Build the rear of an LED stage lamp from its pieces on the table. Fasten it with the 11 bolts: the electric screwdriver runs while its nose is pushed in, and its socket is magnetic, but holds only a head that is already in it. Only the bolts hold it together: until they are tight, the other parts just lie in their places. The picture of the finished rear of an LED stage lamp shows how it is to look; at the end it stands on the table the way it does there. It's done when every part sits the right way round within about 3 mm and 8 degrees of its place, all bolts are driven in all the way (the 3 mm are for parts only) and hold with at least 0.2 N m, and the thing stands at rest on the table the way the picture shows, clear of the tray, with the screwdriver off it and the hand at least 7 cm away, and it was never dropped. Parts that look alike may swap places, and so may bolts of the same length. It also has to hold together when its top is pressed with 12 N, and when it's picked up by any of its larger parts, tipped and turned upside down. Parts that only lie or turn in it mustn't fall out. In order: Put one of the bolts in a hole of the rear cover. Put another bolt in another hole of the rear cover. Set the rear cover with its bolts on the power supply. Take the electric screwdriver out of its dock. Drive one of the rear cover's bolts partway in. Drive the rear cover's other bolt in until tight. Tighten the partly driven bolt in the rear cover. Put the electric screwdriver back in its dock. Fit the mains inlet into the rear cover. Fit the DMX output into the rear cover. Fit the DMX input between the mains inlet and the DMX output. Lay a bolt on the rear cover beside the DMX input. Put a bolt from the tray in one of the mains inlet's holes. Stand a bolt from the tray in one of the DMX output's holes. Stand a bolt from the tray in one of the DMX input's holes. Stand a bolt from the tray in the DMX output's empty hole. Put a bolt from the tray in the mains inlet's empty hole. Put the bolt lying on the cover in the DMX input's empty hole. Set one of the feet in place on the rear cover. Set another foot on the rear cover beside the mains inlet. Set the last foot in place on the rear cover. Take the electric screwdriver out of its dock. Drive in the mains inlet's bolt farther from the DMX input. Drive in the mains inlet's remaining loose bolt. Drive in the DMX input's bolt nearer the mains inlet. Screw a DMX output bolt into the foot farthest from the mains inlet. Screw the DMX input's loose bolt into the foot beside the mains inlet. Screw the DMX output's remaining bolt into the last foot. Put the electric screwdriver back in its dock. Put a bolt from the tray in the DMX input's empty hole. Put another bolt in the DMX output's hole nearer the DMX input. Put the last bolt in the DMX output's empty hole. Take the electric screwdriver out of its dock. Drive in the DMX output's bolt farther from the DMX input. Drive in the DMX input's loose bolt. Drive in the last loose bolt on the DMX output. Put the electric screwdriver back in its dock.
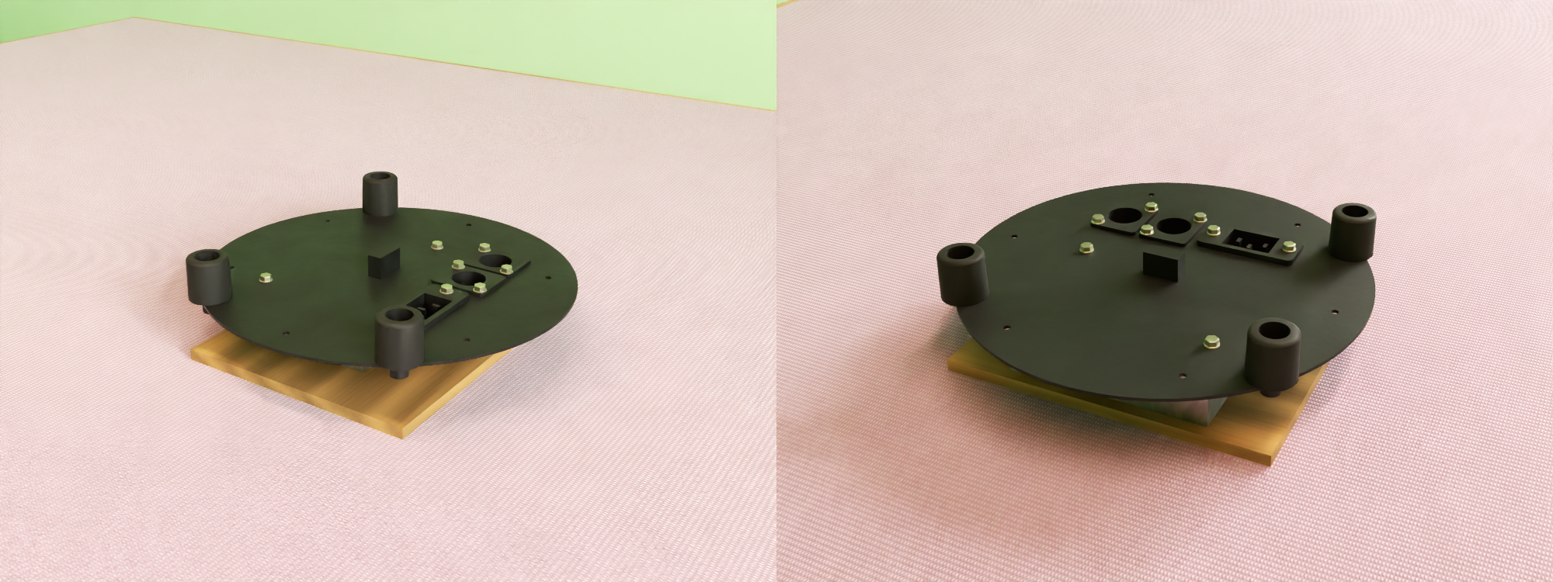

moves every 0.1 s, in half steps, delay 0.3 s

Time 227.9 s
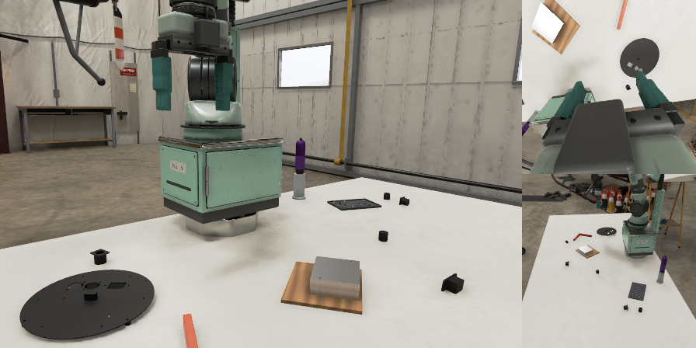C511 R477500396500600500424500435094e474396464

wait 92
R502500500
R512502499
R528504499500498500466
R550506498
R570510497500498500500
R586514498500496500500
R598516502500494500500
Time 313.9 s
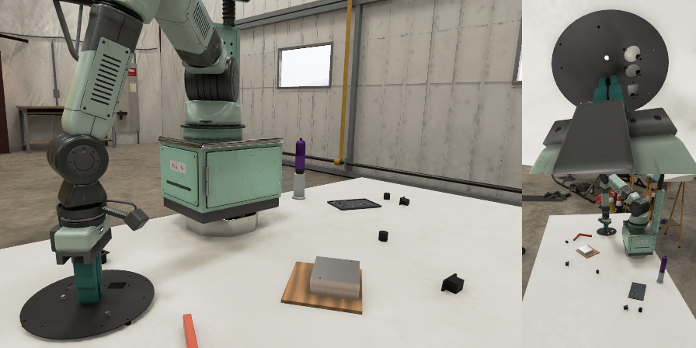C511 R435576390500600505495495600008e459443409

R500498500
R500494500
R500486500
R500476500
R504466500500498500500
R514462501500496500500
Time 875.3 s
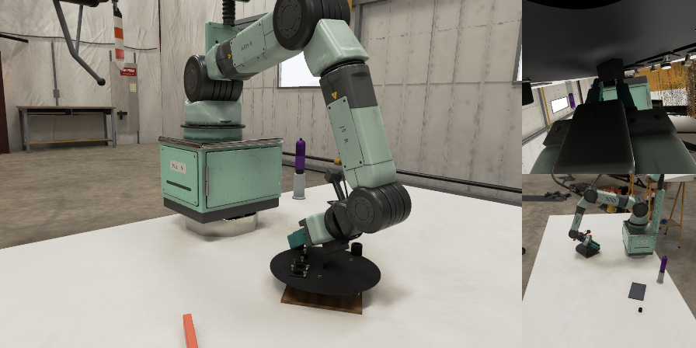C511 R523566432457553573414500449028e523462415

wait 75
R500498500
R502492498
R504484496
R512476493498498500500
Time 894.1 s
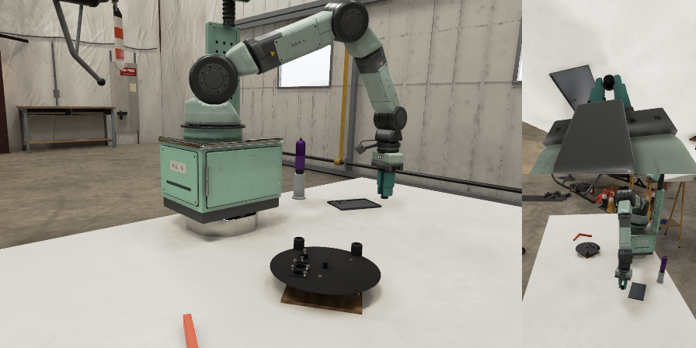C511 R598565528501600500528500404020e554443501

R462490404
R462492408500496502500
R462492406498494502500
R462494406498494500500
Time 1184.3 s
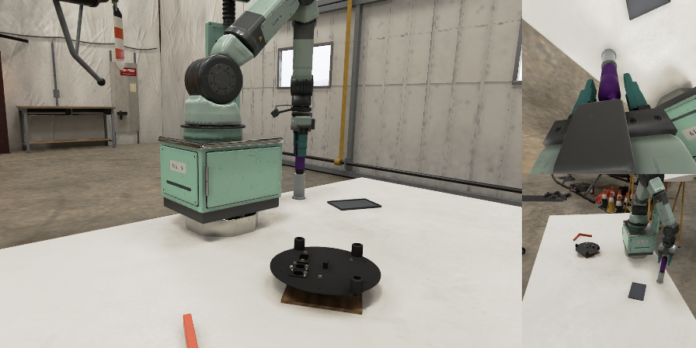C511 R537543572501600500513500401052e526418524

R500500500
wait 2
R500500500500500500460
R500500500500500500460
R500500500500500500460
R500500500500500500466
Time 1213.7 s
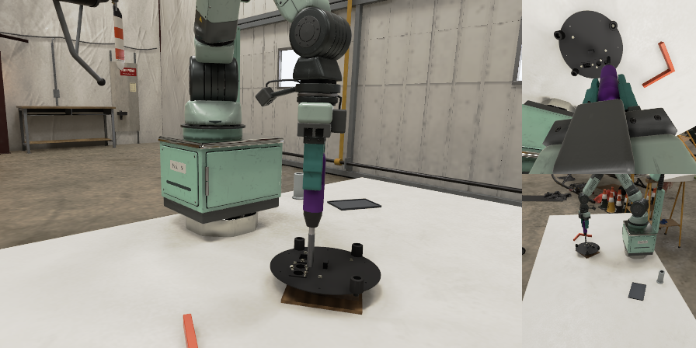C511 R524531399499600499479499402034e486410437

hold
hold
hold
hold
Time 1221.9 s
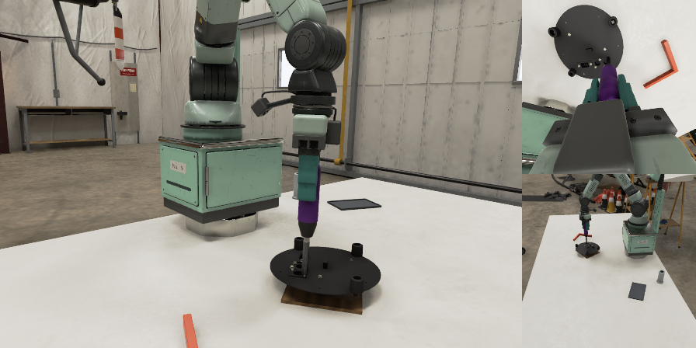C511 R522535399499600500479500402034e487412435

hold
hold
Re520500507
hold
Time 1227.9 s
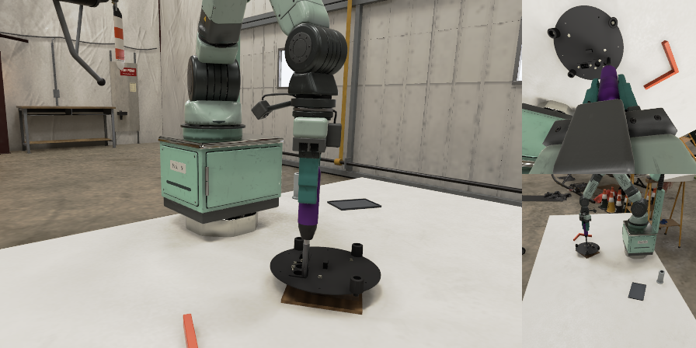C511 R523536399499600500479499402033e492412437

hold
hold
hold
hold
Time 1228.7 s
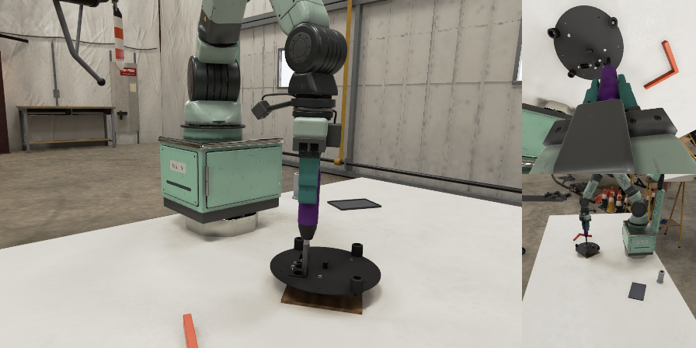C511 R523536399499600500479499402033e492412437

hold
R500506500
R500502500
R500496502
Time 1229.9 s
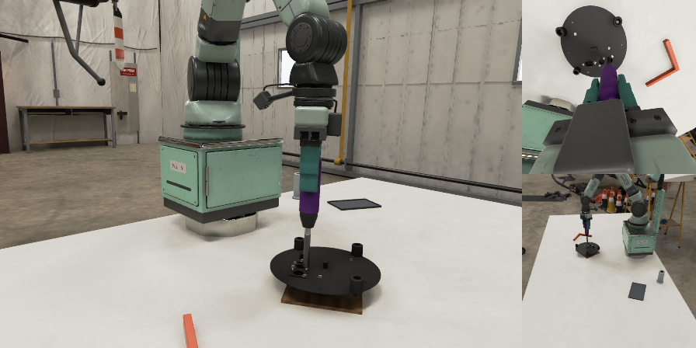C511 R523532403499600499479499402033e491408441

hold
hold
hold
hold
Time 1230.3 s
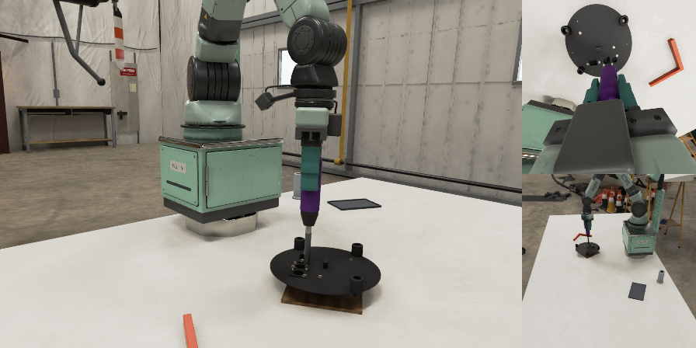C511 R524532406499600499479499402033e492408442

hold
hold
hold
hold
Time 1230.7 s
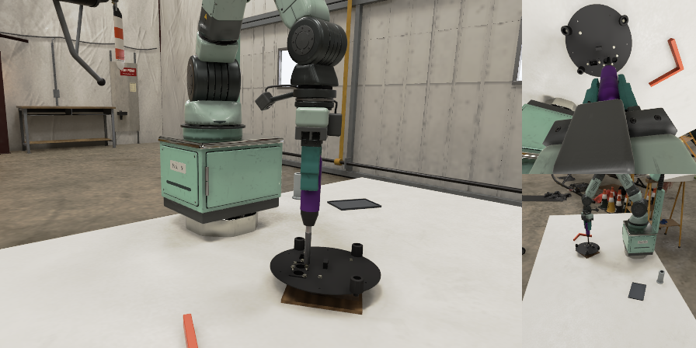C511 R524532406499600499479499402033e492408442

hold
hold
hold
hold
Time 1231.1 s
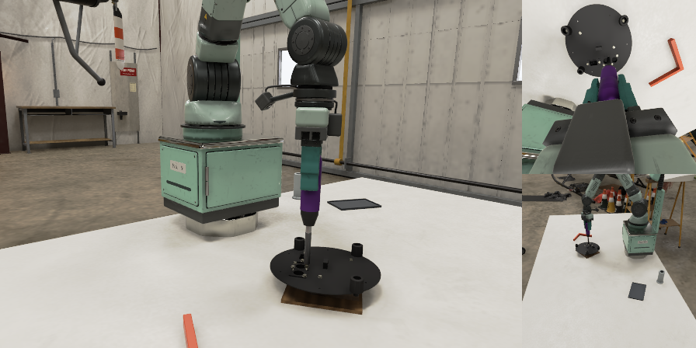C511 R524532406499600499479499402033e492408442

hold
hold
hold
hold
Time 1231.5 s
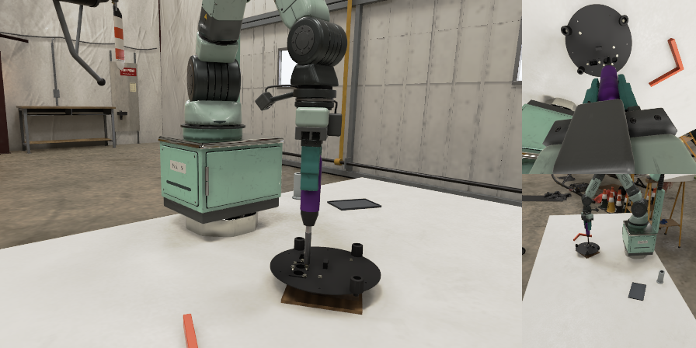C511 R524532406499600499479499402033e492408442

hold
hold
hold
hold
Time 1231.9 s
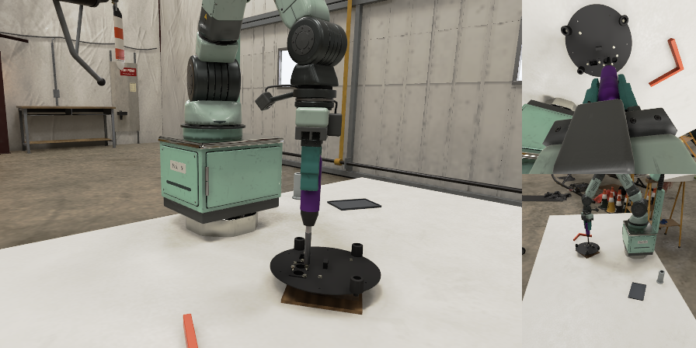C511 R524532406499600499479499402033e492408442

hold
hold
hold
hold
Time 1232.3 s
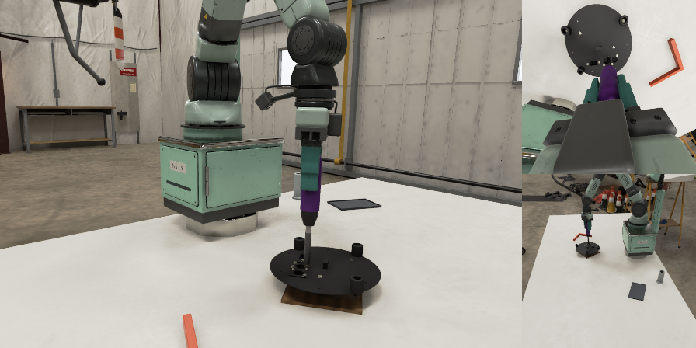C511 R524532406499600499479499402033e492408442

R500500500
hold
R500502500
R500502500
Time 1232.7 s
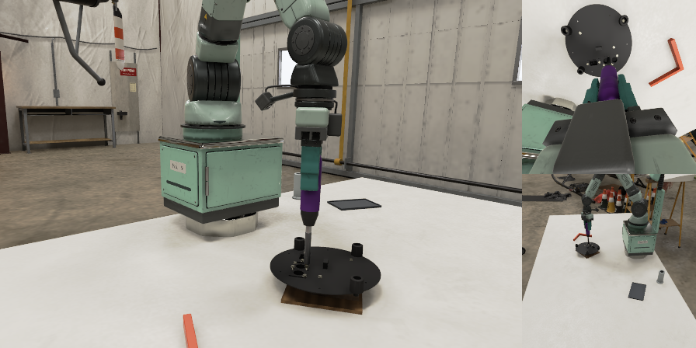C511 R524532406499600499479499402033e492408442

R500504500
R500504500
hold
R500496500
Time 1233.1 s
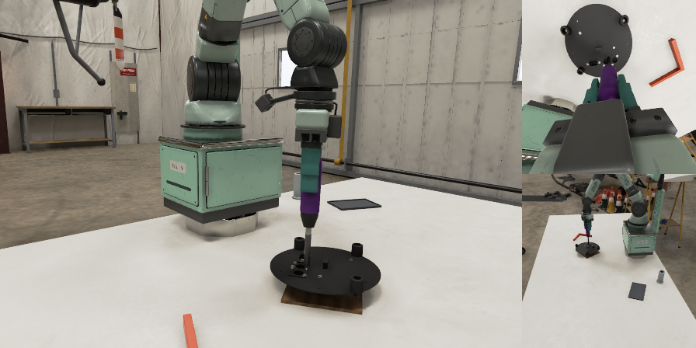C511 R524533406499600500479499402033e493408442

hold
hold
hold
hold
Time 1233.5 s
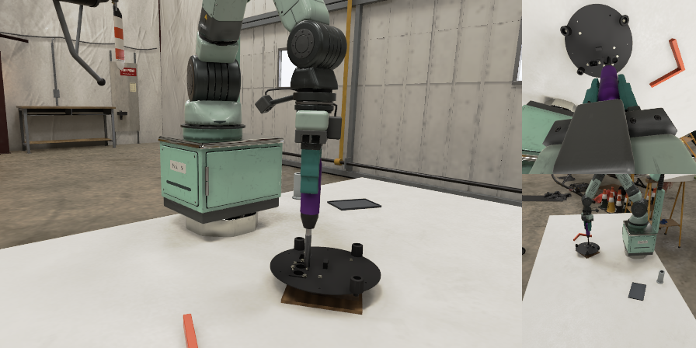C511 R524533406499600499479499402033e493408442

hold
hold
R500502500
R500506500
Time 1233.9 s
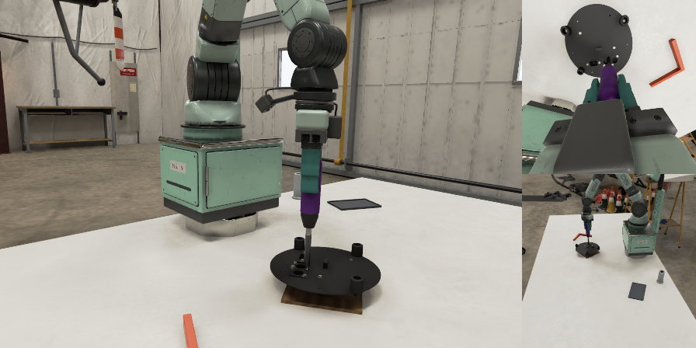C511 R524533406499600499479499402033e493408442

R500508500
R500510500
hold
hold
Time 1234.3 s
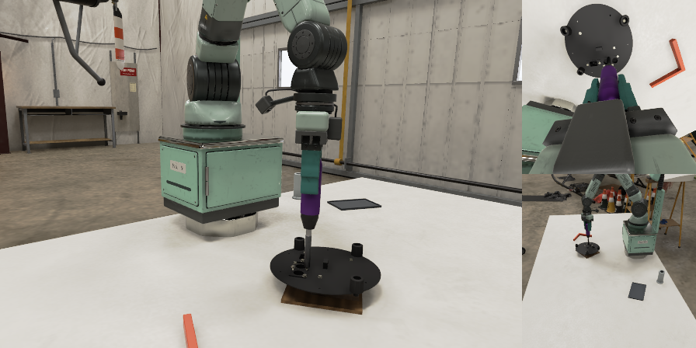C511 R524534406499600500479500402033e493409441

hold
R500506500
R500508500
hold
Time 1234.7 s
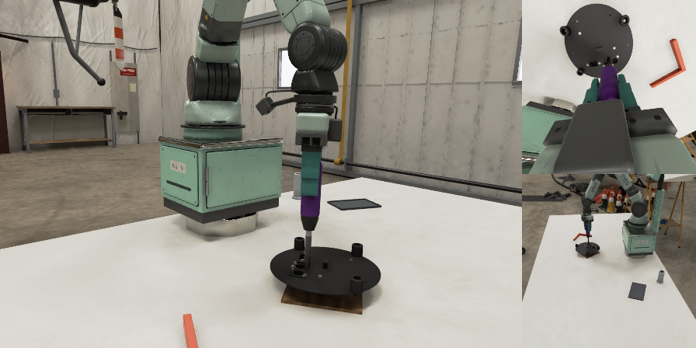C511 R524534406499600500479500402033e493409441

hold
R500508500
hold
hold
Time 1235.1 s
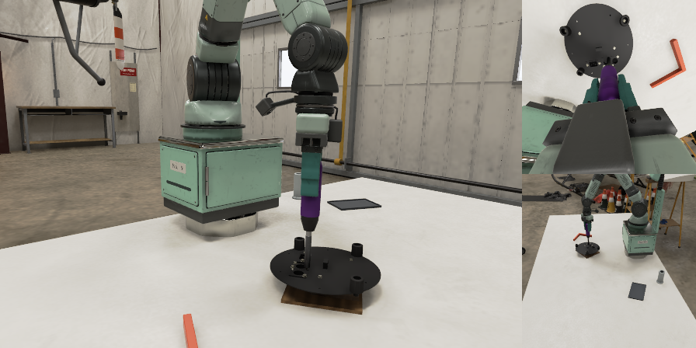C511 R524535406499600500479500402033e493409441

hold
R500508500
hold
hold
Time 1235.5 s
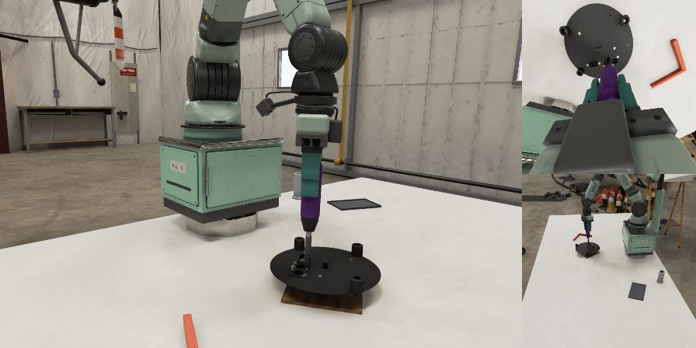C511 R524535406499600500479500402033e493409440

hold
hold
hold
hold
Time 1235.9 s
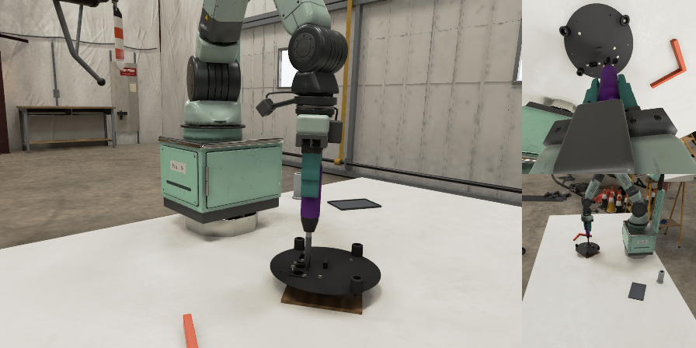C511 R524535406499600500479500402033e493409440

hold
hold
hold
R500508500
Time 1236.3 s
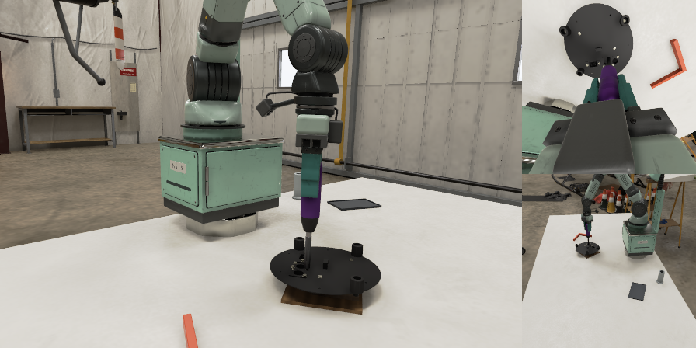C511 R524535406499600500479500402033e493409440

hold
hold
hold
R500508500
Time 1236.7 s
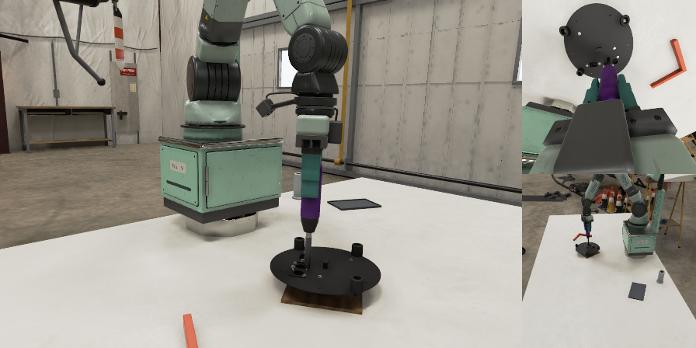C511 R524535406499600500479500402033e494409440

hold
hold
hold
hold
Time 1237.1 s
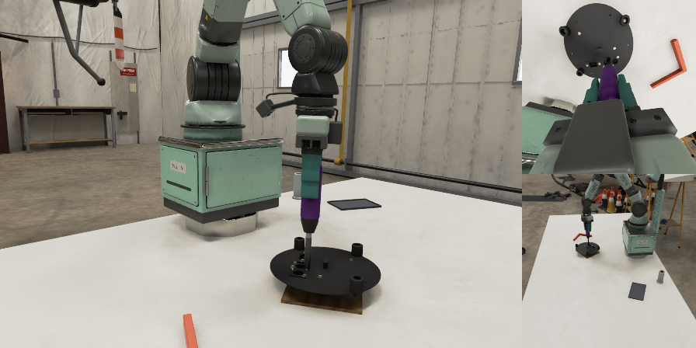C511 R524535406499600500479500402033e494410440

R500508500
hold
hold
hold
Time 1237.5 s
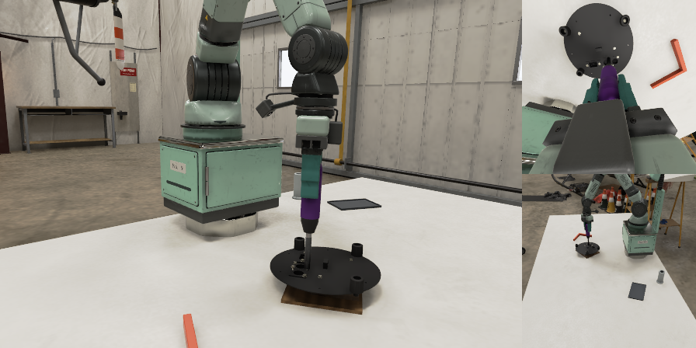C511 R524536406499600500479500402033e494410440

hold
R500508500
hold
hold
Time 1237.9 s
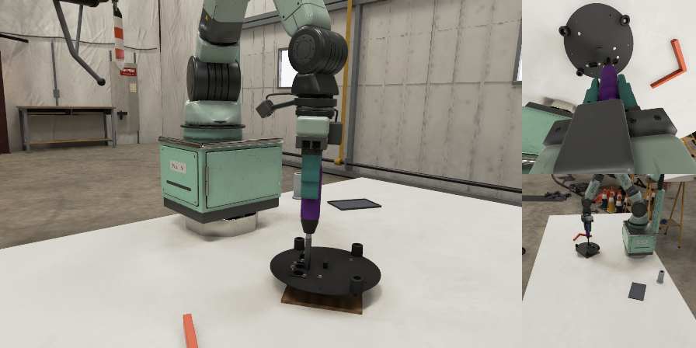C511 R524536406499600500479500402033e494410440

hold
hold
R500508500
hold
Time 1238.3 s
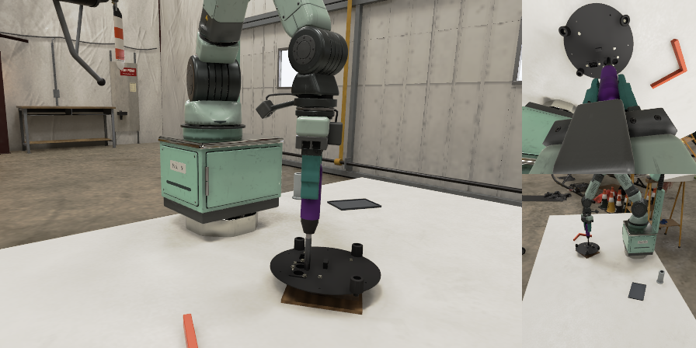C511 R524536406499600500479500402033e494410440

hold
hold
hold
hold
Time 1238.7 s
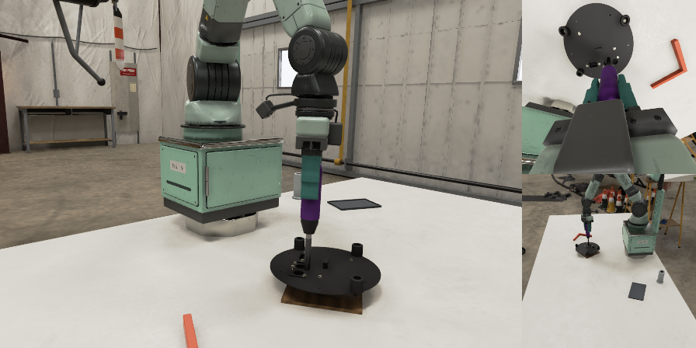C511 R524536406499600500479500402033e494410440

R500508500
hold
hold
hold
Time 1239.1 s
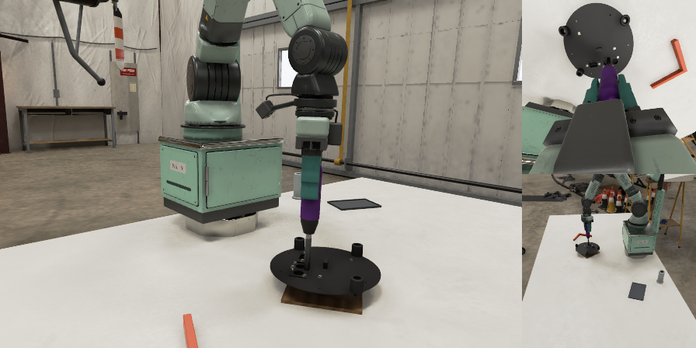C511 R524536406499600500479500402033e494410440

hold
hold
hold
Re512502501
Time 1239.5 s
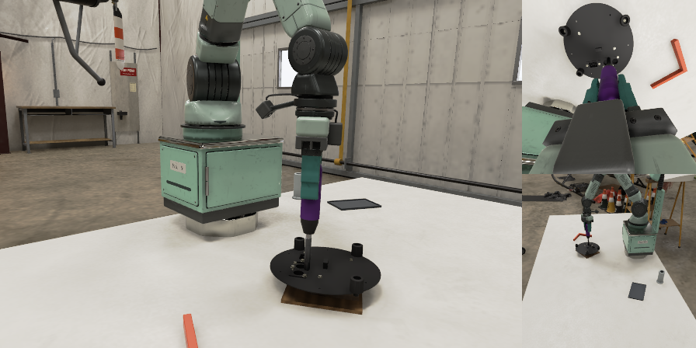C511 R524536406499600500479500402033e494410440

hold
hold
hold
hold
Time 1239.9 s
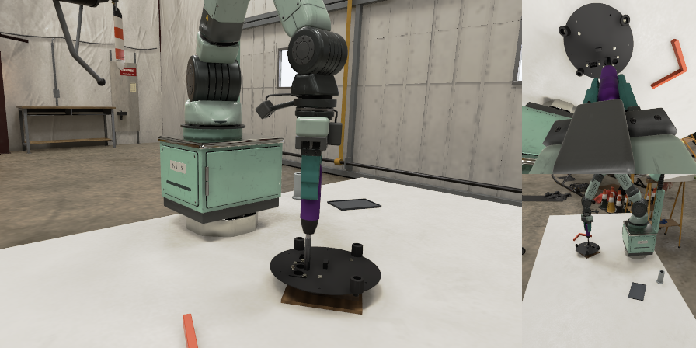C511 R524536406499600500479500402033e495410440

hold
hold
hold
hold
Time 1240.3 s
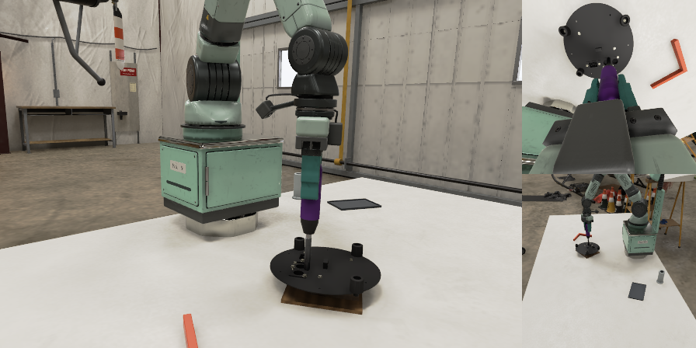C511 R524536406499600500479500402033e495410440

hold
hold
hold
hold
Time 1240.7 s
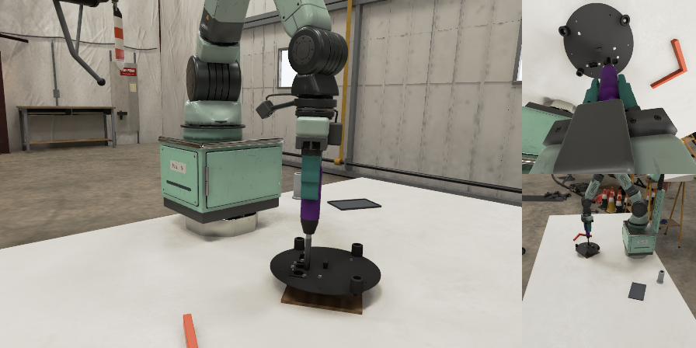C511 R524536406499600500479500402033e495410440

hold
hold
hold
hold
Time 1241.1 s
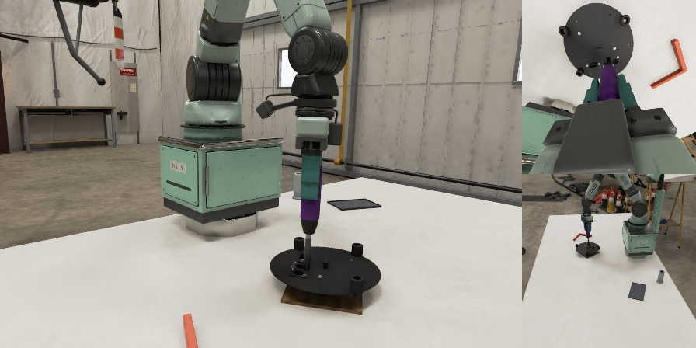C511 R524536406499600500479500402033e495410440

hold
hold
hold
hold
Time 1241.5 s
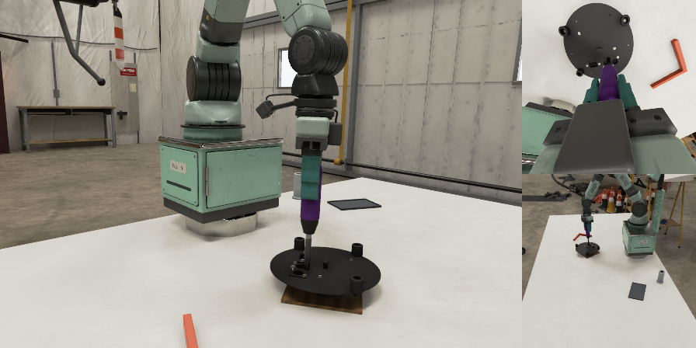C511 R524536406499600500479500402033e495410440

hold
hold
hold
hold
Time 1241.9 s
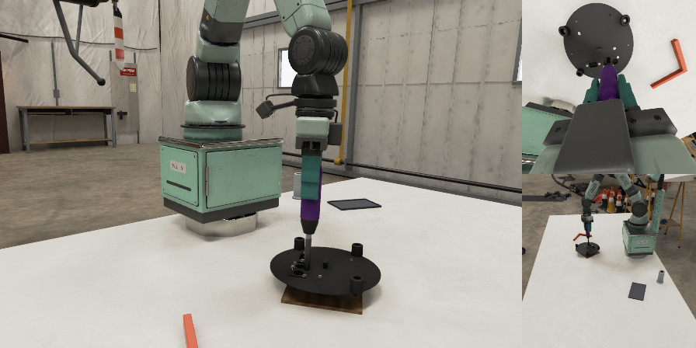C511 R524536406499600500479500402033e495410440

R500504502
R500498502
R498492500
R496486500
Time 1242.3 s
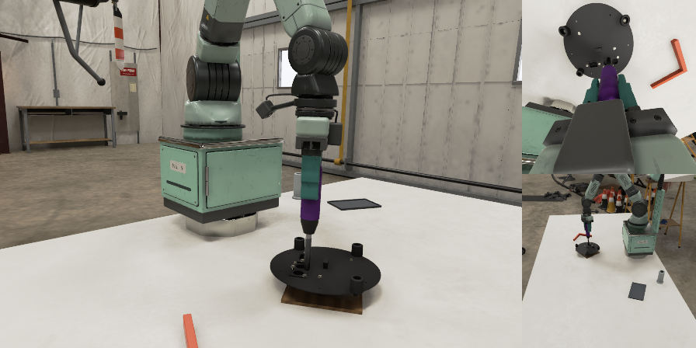C511 R524536406499600500479500402033e495410441

R488480499
R480476497
R478486497
R478494497
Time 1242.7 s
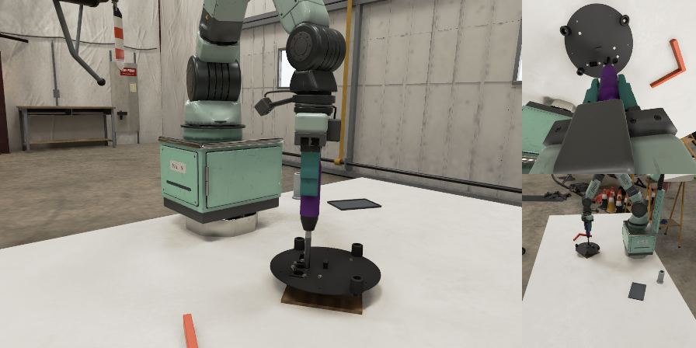C511 R523532406499600499479499402033e493408442

R482500499
R490502500
R496502500
R498500498
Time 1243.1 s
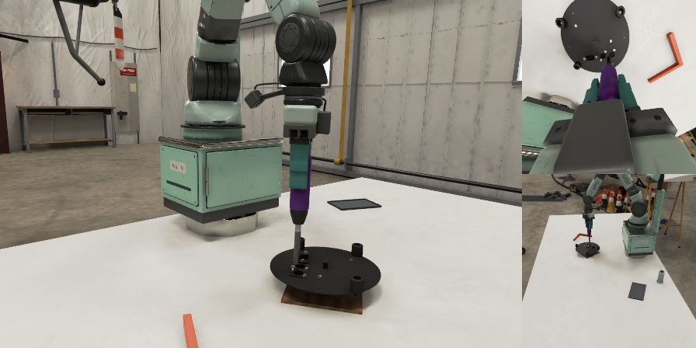C511 R519532405499600499479499402033e490407443

hold
hold
hold
hold
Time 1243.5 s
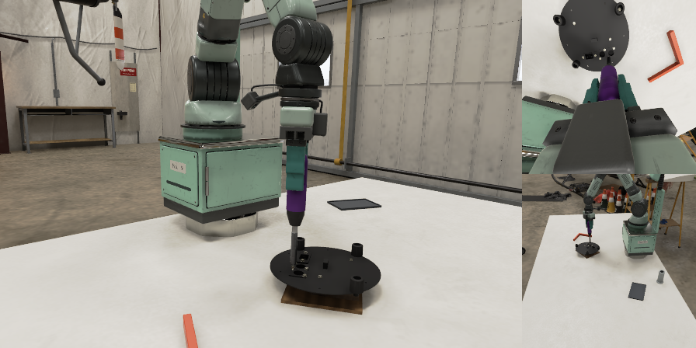C511 R518532405499600499479499402033e490407443

hold
hold
hold
hold
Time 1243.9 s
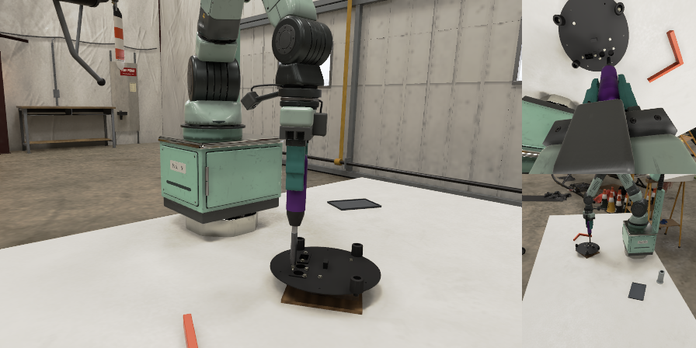C511 R518532405499600499479499402033e490407443

hold
hold
hold
hold
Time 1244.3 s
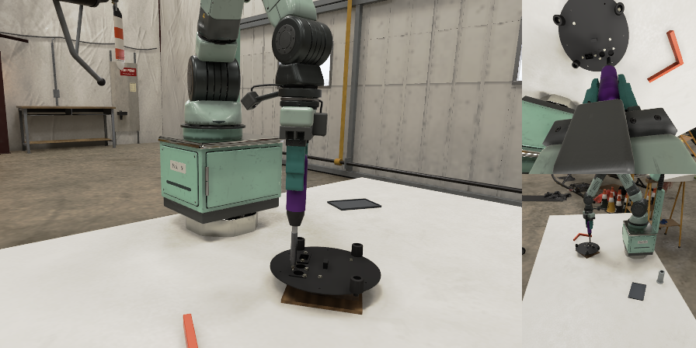C511 R518532405499600499479499402033e490407443

hold
hold
hold
hold
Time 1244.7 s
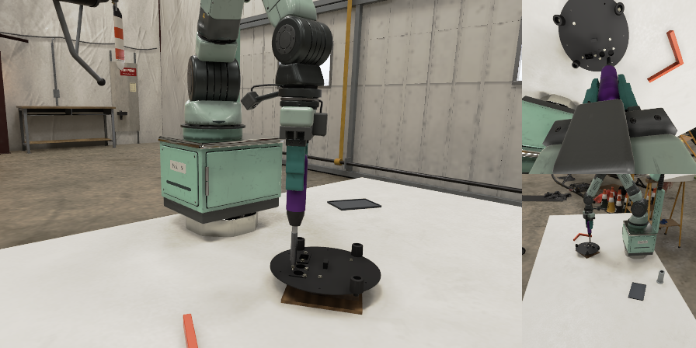C511 R518532405499600499479499402033e490407443

hold
hold
hold
hold
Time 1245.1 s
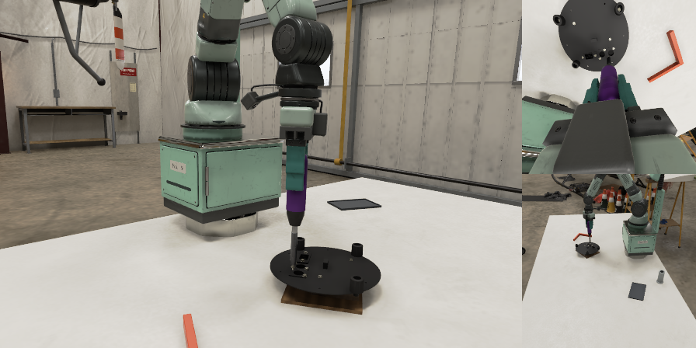C511 R518532405499600499479499402033e490407443

hold
hold
hold
hold
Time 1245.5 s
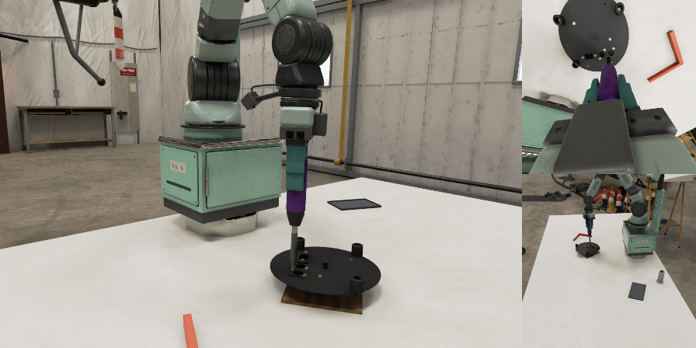C511 R518532405499600499479499402033e490407443

hold
R500500500
R500502500
R500504502
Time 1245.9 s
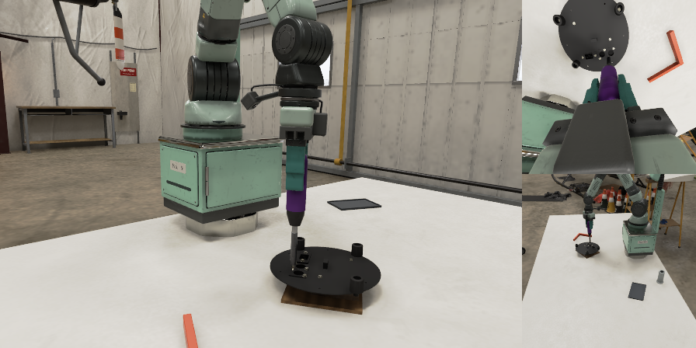C511 R518532405499600499479499402033e490407443

R500504502
R500504500
R500502500
R500498500
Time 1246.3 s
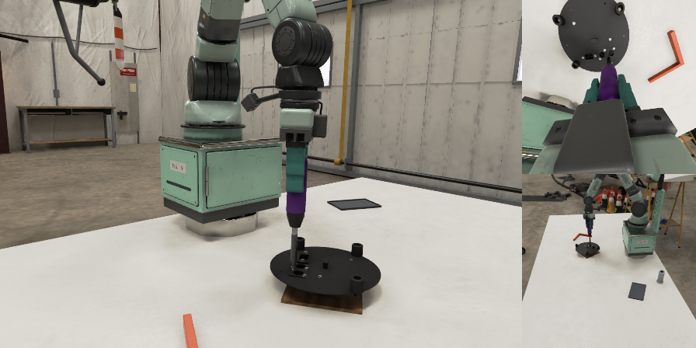C511 R518533405499600499479499402033e490407442

hold
hold
hold
hold
